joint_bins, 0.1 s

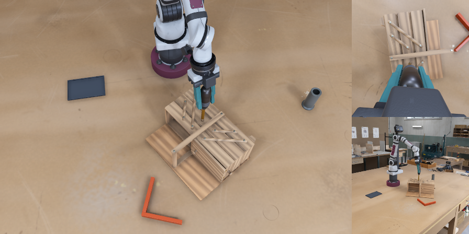R joints -9 5 115 -12 57 -29, 358 65 237, 19 8 -98, 35 -94 0, 33. Camera 879 -82 1090, -49 5 -87, 13 99 -1

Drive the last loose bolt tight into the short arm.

128 128 128 128 128 128 74
